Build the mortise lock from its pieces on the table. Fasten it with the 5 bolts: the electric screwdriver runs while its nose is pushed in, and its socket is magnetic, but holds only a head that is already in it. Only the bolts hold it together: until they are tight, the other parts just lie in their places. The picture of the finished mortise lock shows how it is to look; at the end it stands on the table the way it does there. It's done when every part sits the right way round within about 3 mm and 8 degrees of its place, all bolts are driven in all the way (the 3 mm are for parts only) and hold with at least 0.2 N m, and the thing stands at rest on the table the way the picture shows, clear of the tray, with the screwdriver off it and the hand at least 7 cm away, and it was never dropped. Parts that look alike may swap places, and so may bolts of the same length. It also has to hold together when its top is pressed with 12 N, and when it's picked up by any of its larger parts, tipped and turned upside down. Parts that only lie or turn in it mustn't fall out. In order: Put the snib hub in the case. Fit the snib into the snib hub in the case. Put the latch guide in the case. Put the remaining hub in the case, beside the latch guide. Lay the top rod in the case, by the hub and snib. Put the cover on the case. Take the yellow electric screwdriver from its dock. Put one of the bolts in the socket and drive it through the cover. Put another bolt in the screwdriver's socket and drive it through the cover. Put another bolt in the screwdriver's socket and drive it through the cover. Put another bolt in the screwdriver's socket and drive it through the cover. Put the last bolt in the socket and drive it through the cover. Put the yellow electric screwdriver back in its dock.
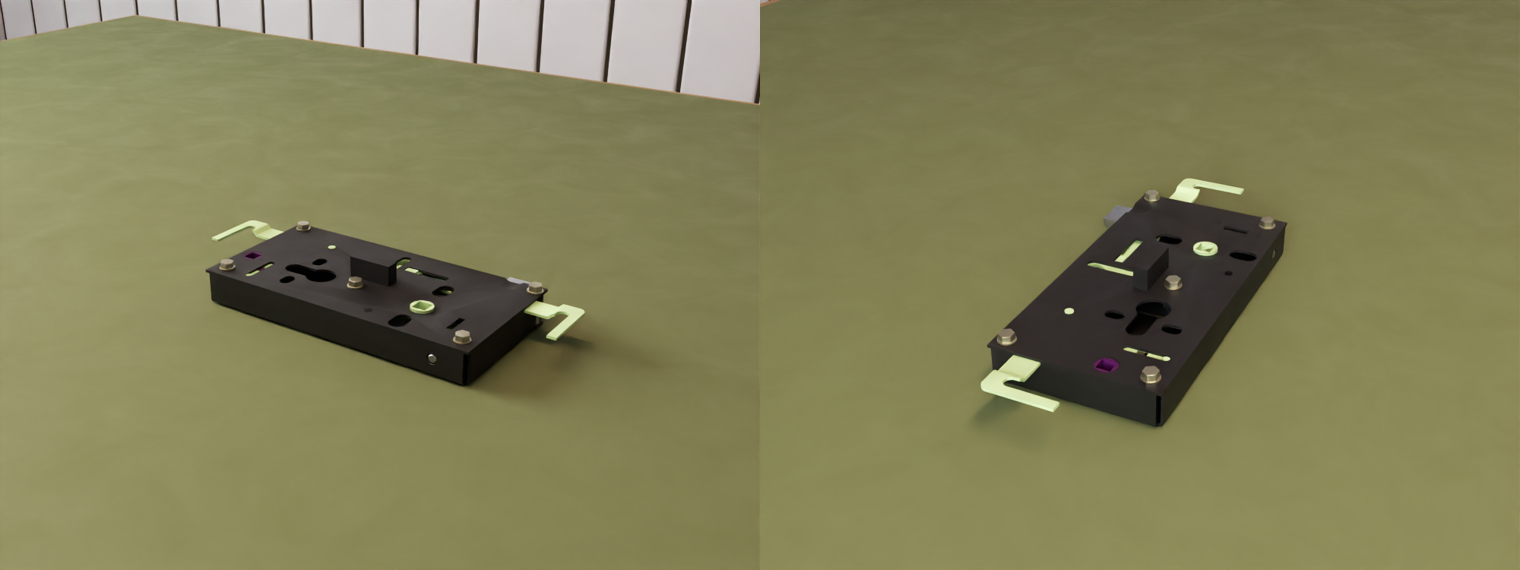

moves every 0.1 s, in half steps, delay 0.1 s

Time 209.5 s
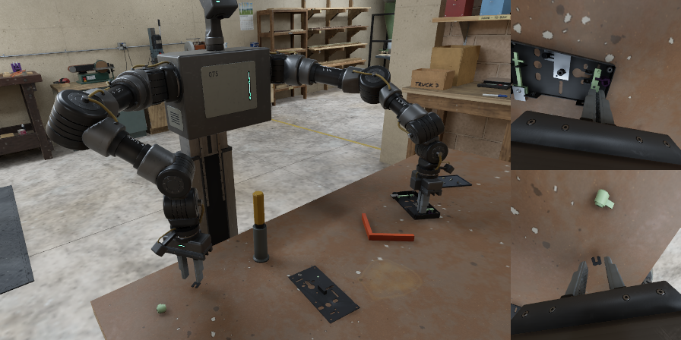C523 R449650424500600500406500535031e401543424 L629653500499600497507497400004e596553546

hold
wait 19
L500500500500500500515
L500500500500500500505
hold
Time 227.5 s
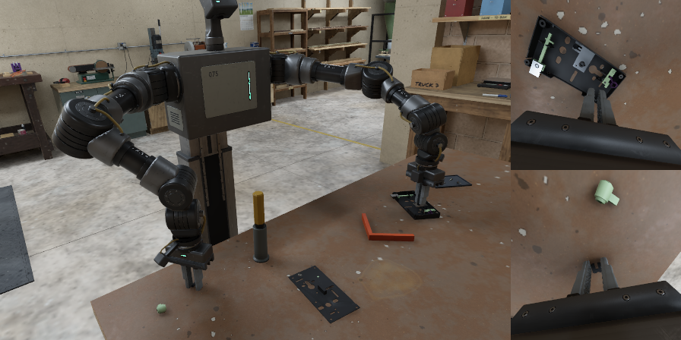C523 R449657424500600500406500535018e403548424 L629646504500600500541500409007e599550551

hold
hold
hold
hold
R500502500500500500497
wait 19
R500500500
R500498500 L498496499
R499490502 L494490500
R499472502 L487474500
R501456509501502496500 L476460502500504500500
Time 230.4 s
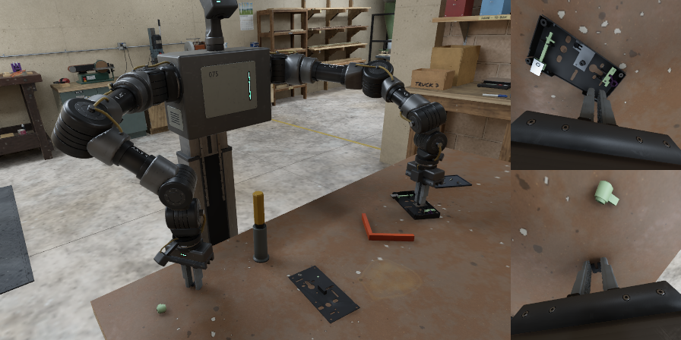C523 R449656424500600500406500535018e402547424 L628645504500600500541500409007e599549551

R508450526505504491500 L459450502500514500500
R514456552509508486500 L437448503500526500500
R523466578512512477500e455492507 L416450504500540500500
R530476600517516470500 L403454504499552502500
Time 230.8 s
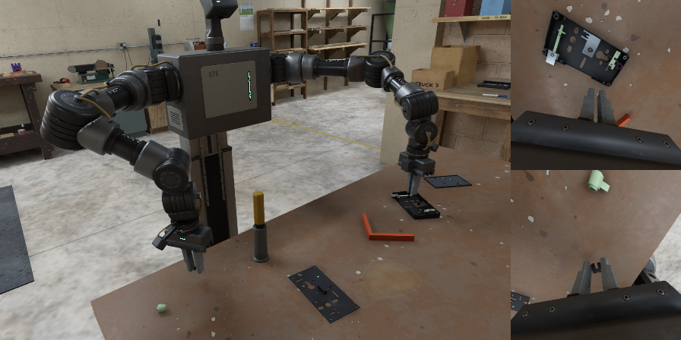C523 R452646433510599505409507540018e395543424 L616634505500600500525500403007e603539559

R533480611520518467500 L396456505499558502500
R533482616525518466500 L394456505500560500500
R534480614525518466500 L395456503500560500500
R533480611525518466500 L395458503502560501500
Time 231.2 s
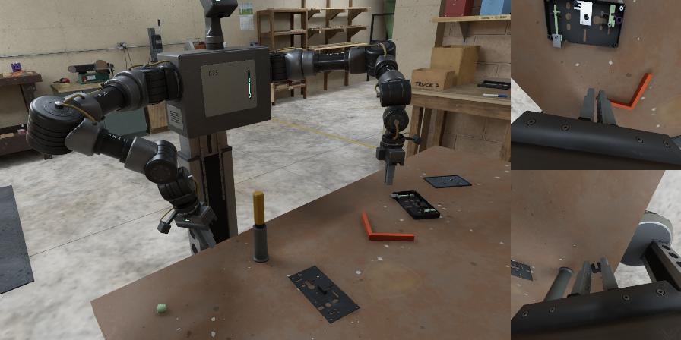C523 R458642456533593517418520553018e384548427 L595625505501600499484499401007e603532561

R532478613527516467500e458540517 L394458505501560503500
R534478612528516468500 L395456503501560503500
R540476610528516468500 L396456501502560501500e476460466
R546474597528516468500 L394456499502560501500e466440454
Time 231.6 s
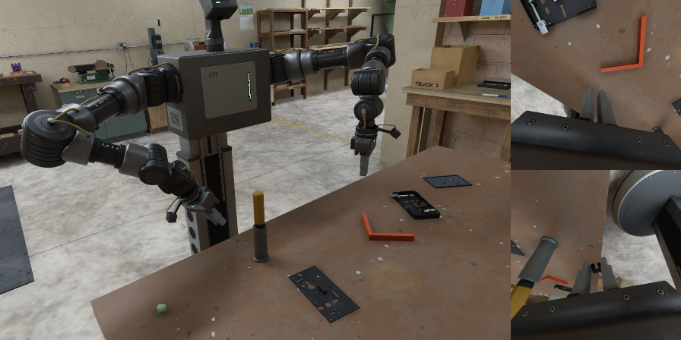C523 R466638478554579528430525566018e378557430 L574616506500600499445500416007e600525556

R555478573528512470500 L392458500502560501500e458436451
R569478550526510473500 L396460501502558501500
R592478535529510472500e545550499 L404472502501552503500
R611474527532512471500 L419488501501540503500
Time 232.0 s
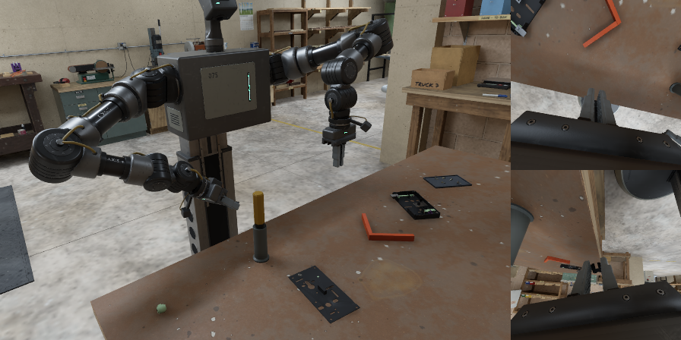C523 R479633490571561536440524576018e382567431 L553608506501600500417500444007e592514547

R617476523532510471500 L442510503501524503500
R618474521532510471500 L459524502
R616474520533508472500e574566512 L477520500500504500500
R615474522534508470500 L489512500
